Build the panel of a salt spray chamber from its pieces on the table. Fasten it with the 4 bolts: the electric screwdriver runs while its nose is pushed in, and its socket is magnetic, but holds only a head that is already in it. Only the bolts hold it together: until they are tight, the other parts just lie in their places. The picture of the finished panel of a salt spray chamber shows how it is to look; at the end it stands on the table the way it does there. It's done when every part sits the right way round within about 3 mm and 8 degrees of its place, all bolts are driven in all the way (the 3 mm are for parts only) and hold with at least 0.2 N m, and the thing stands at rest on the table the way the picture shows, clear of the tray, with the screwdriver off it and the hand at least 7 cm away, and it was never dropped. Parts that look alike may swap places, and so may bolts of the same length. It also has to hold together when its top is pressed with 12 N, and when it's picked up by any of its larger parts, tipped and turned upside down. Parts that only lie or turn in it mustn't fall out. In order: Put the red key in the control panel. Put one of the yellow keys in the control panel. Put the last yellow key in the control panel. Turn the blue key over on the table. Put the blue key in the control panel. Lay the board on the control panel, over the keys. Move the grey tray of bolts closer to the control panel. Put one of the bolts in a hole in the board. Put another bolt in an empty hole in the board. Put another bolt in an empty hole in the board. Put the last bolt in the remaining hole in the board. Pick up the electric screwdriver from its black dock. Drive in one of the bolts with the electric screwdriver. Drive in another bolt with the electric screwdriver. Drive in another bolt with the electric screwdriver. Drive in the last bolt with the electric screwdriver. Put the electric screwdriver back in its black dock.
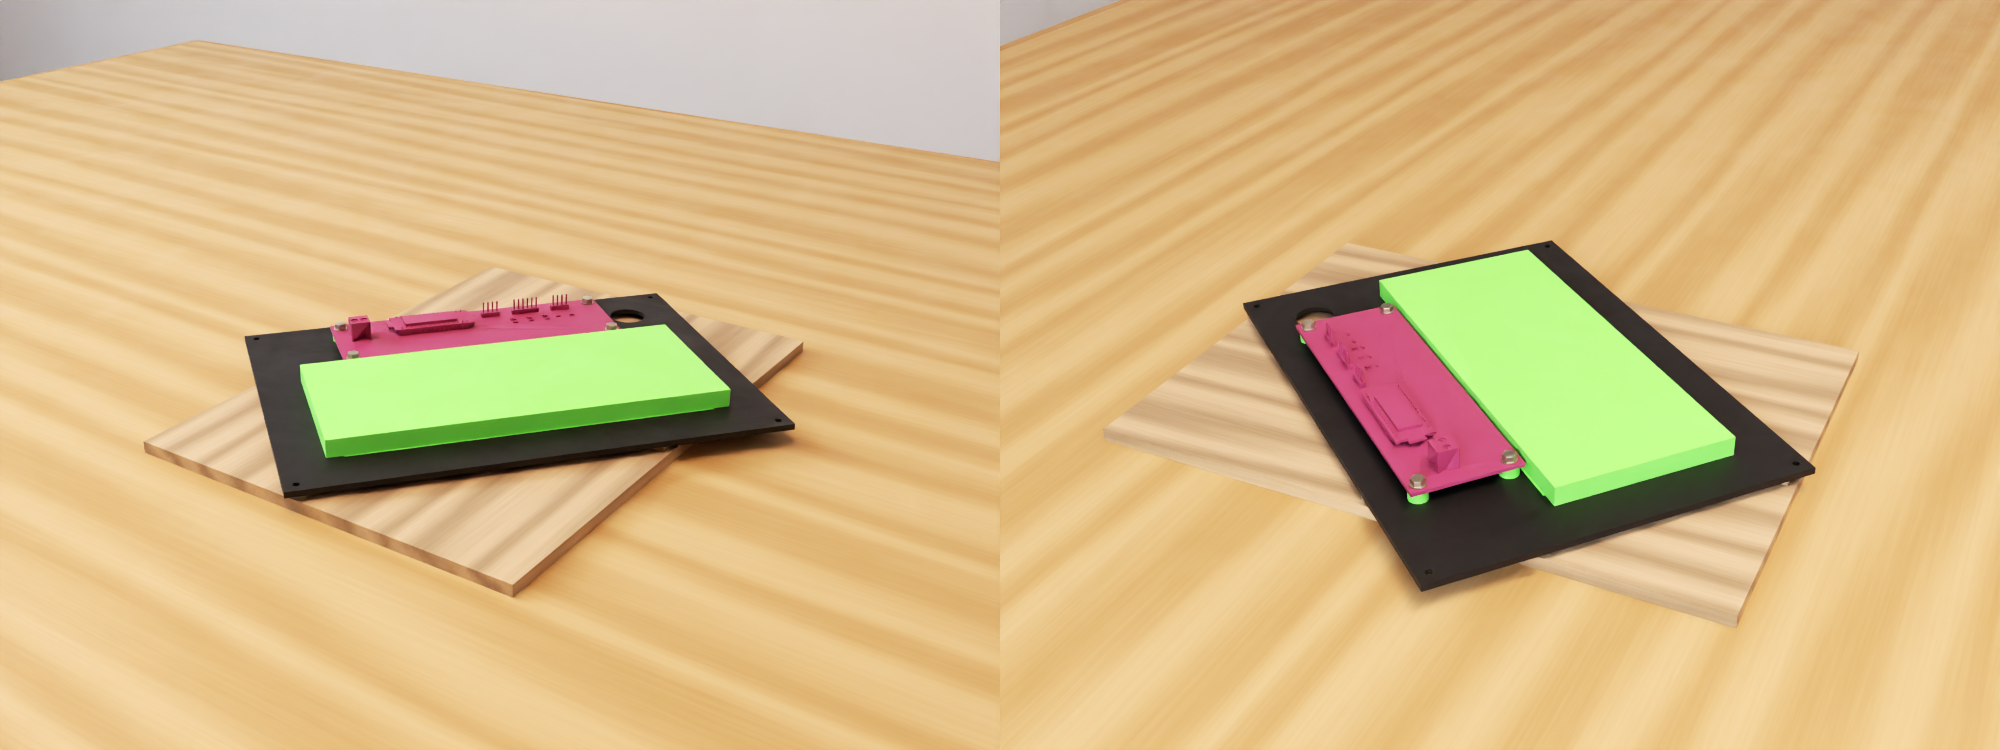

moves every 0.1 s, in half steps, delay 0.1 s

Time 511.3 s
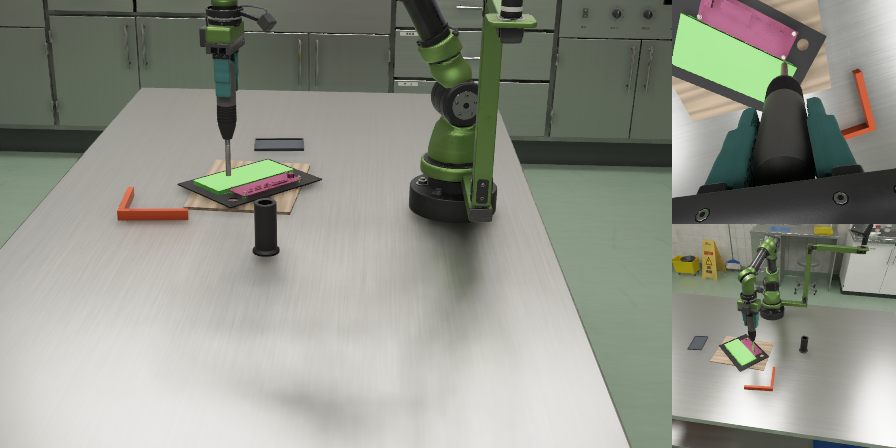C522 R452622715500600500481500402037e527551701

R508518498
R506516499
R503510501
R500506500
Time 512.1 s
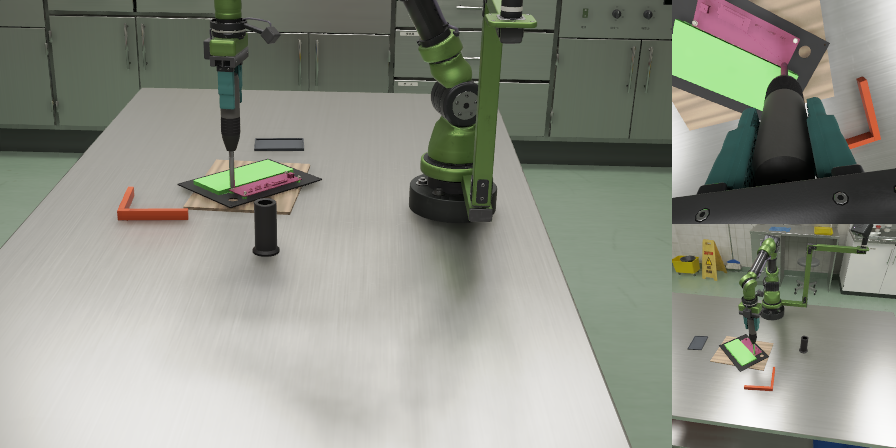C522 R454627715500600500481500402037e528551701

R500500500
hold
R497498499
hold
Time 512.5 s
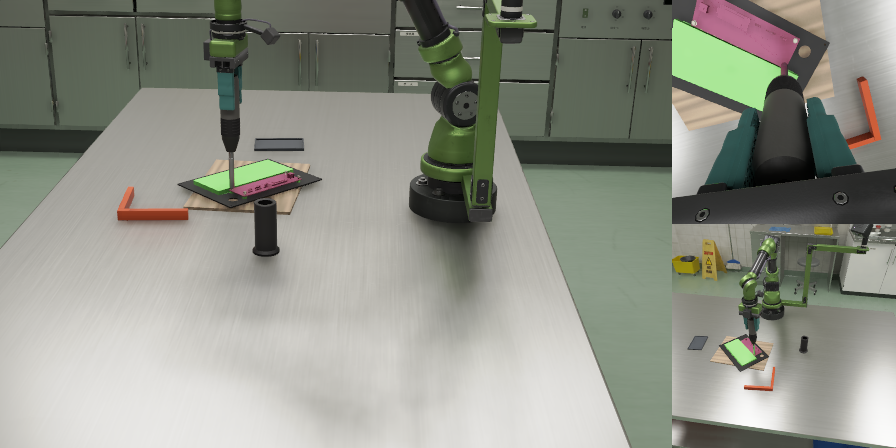C522 R453628715500600500481500402037e528551701

R497498499
hold
hold
hold
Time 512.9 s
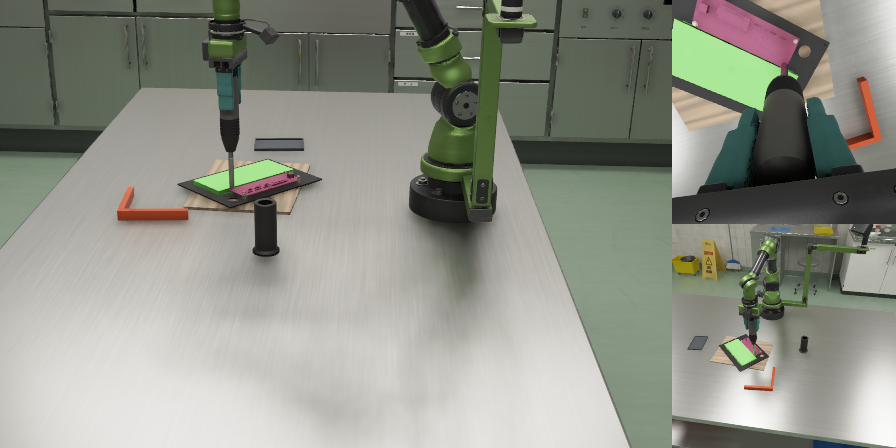C522 R453628715501600500481500402037e527551701

R500500500
hold
R500502500
hold
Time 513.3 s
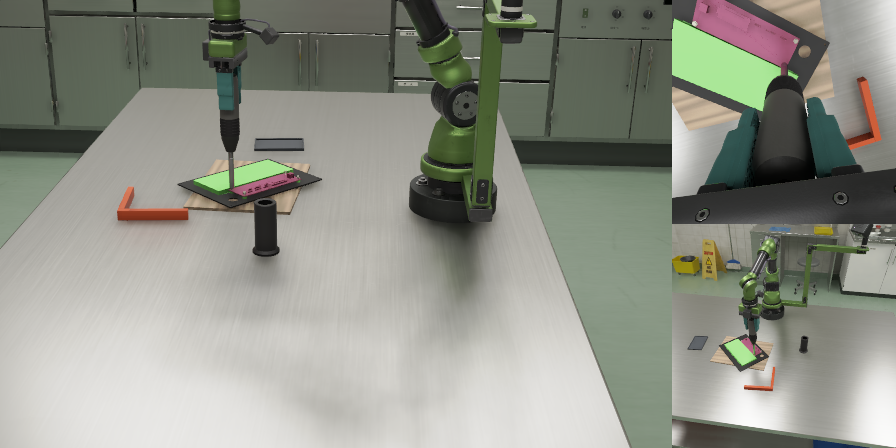C522 R453628715501600500481500402037e527551701

hold
hold
hold
hold
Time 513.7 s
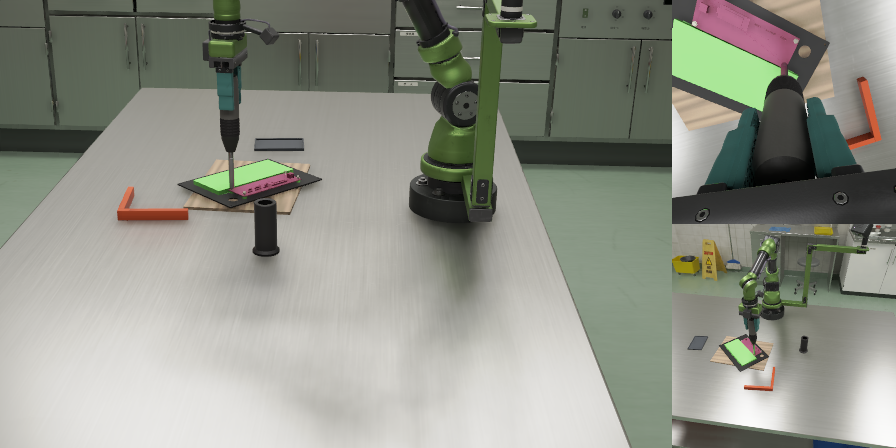C522 R453628715500600500481500402037e527551701

Re504498516
hold
hold
hold
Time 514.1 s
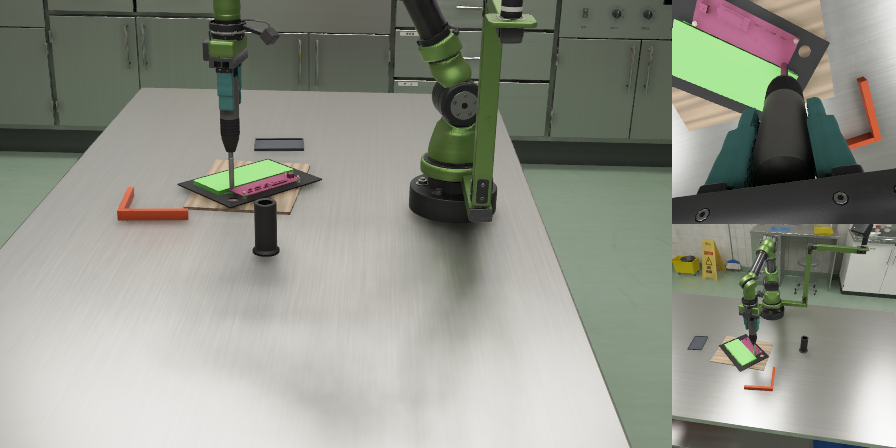C522 R453628715500600500481500402037e527551703

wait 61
R500502500
R500504500
R500506500
hold
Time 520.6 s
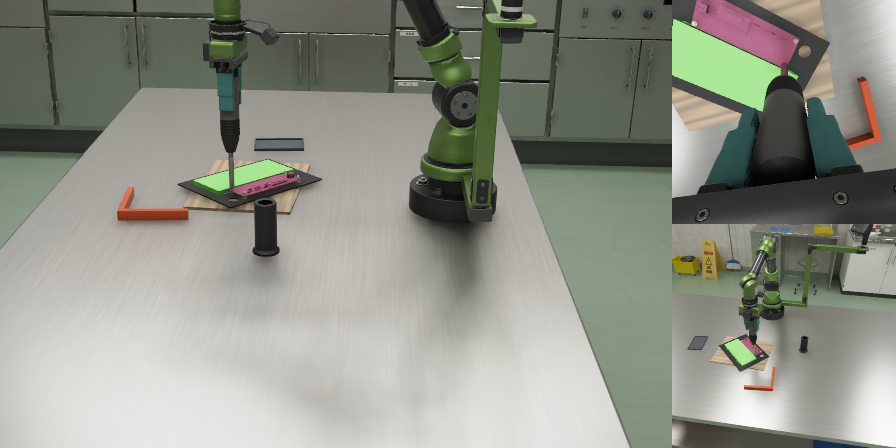C522 R453628715500600500481500402037e527551703

hold
hold
R500504500
hold
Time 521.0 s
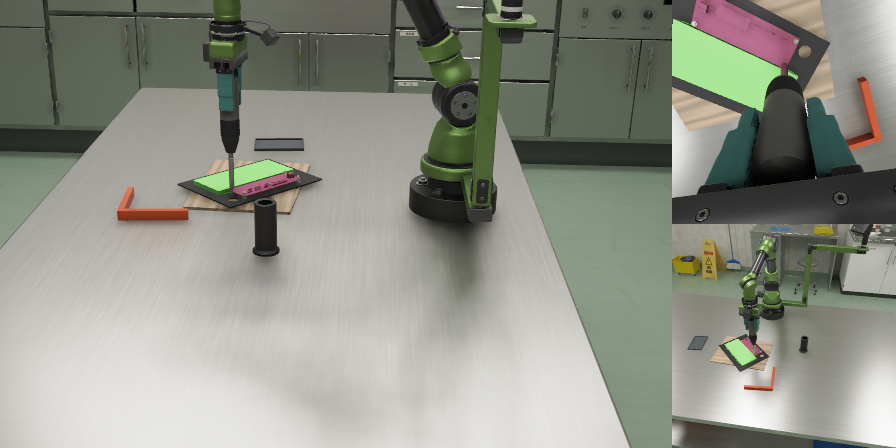C522 R453628715500600500480500402037e527551703

hold
hold
hold
hold
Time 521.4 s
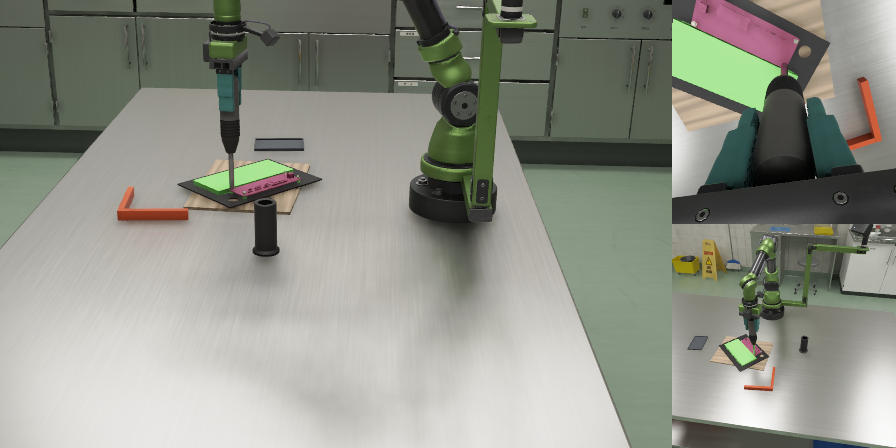C522 R453628715500600500481500402037e527551703

hold
hold
hold
hold
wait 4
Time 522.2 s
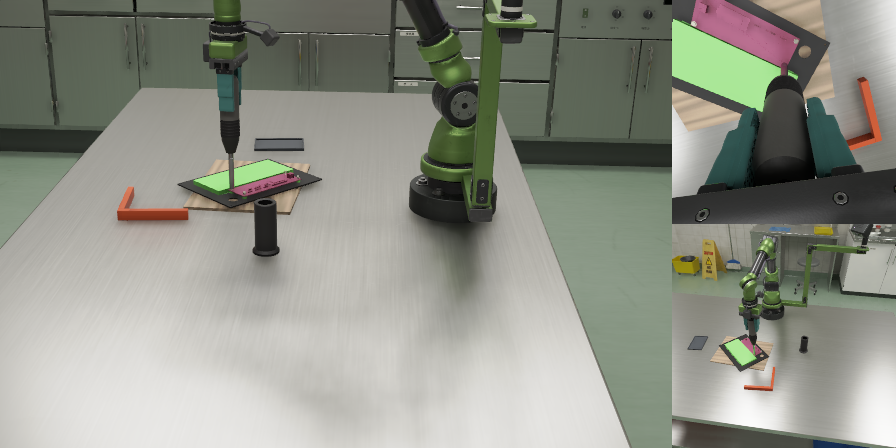C522 R453628715500600500480500402037e527551703

hold
hold
hold
hold
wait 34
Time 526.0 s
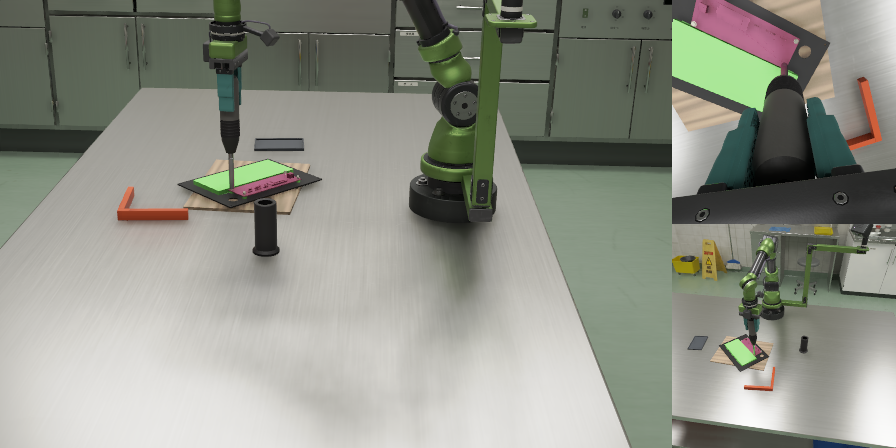C522 R453628715500600500480500402037e527551703

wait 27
R500504500
hold
R500506500
hold
hold
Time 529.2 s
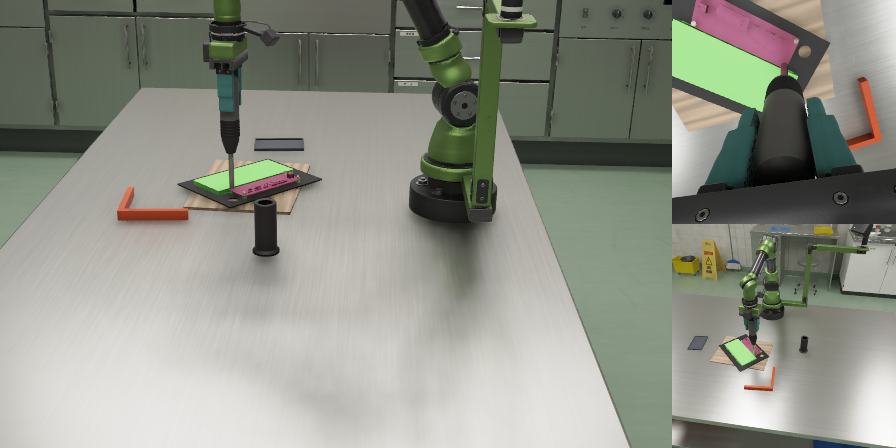C522 R453628715500600500481500402037e527551703

R500506500
hold
hold
hold
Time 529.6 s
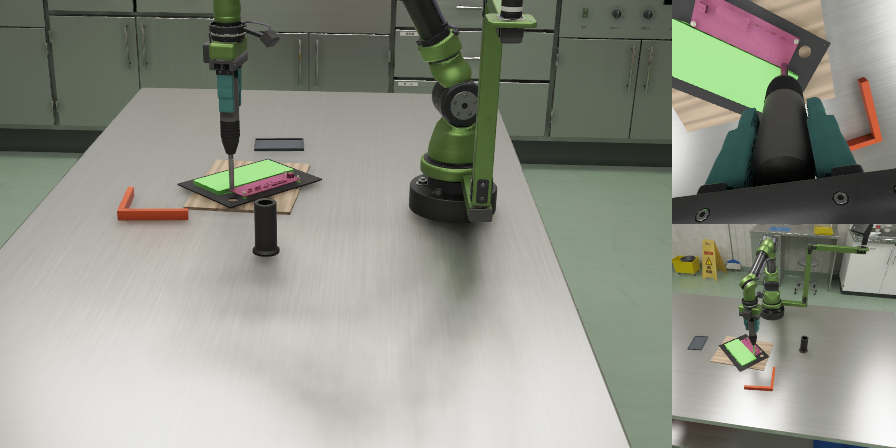C522 R453629715500600500481500402037e527551703

hold
hold
hold
hold
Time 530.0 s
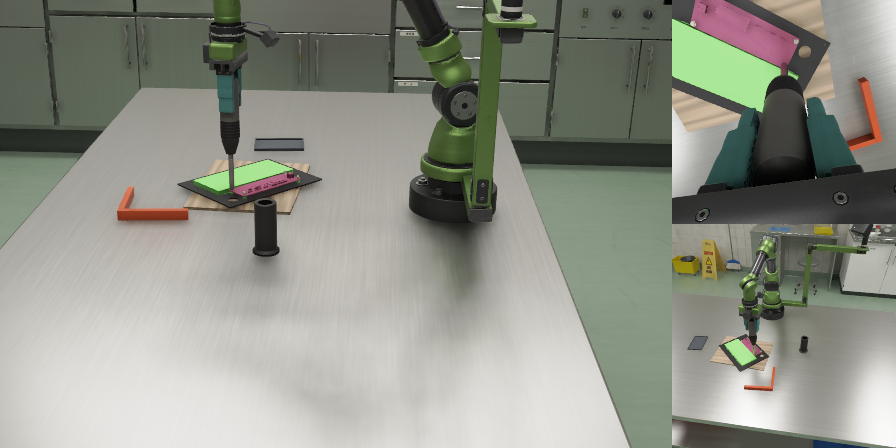C522 R453629715500600500481500402037e527551703

hold
hold
hold
R500502500
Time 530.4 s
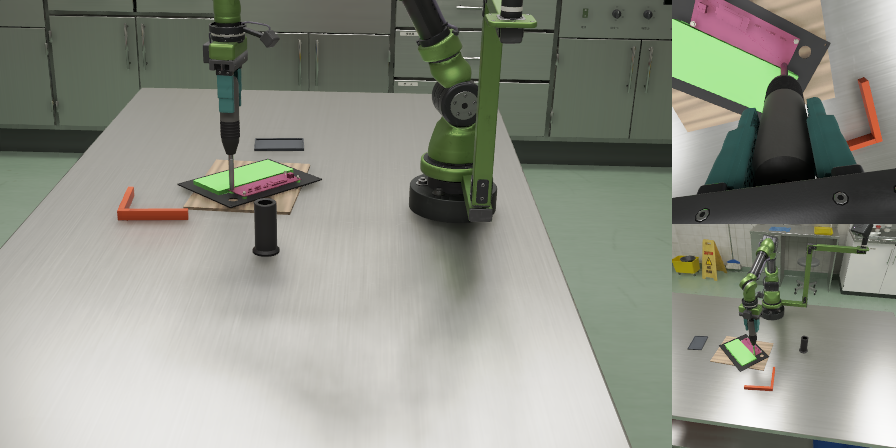C522 R453629715500600500481500402037e527551703

hold
R500500500
hold
hold
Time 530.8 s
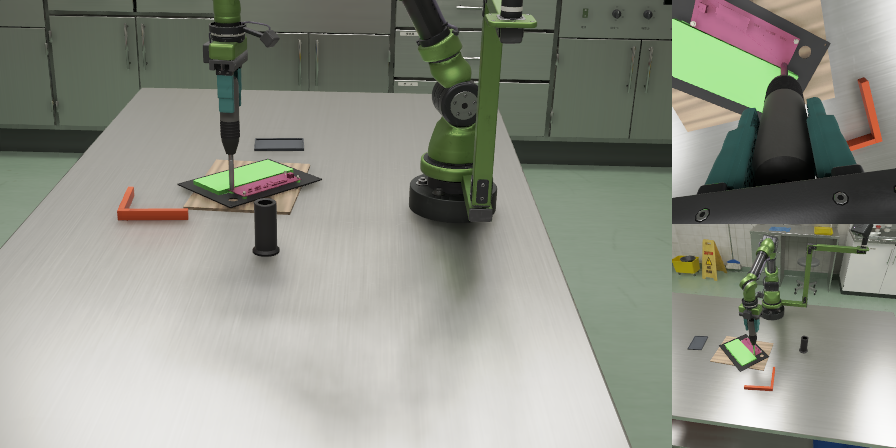C522 R453629715500600500481500402037e527551703

hold
hold
hold
hold
Re500498518
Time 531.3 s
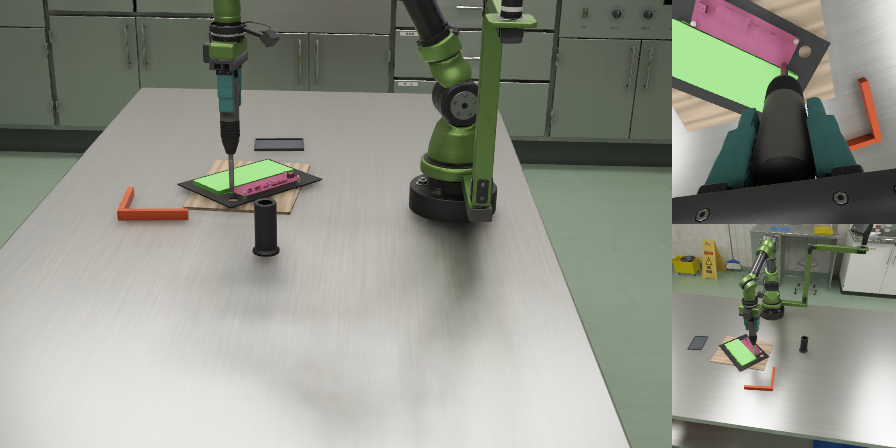C522 R453629715500600500481500402037e527551703

hold
hold
hold
hold
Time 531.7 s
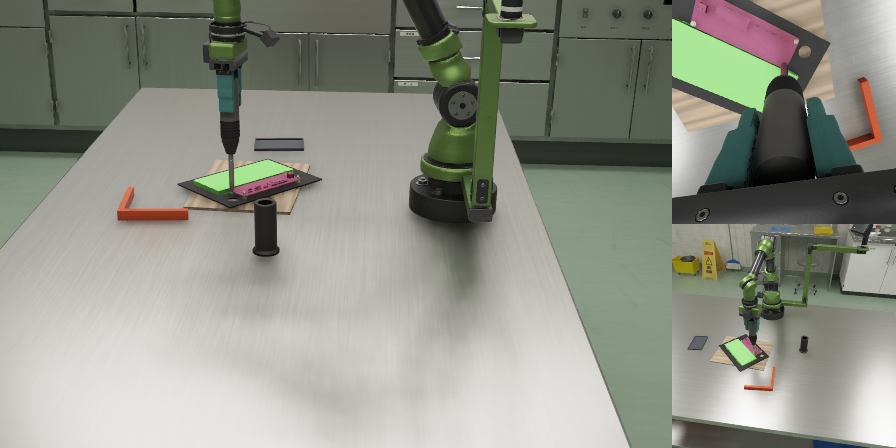C522 R453629715500600500481500402037e528551705

hold
hold
hold
hold
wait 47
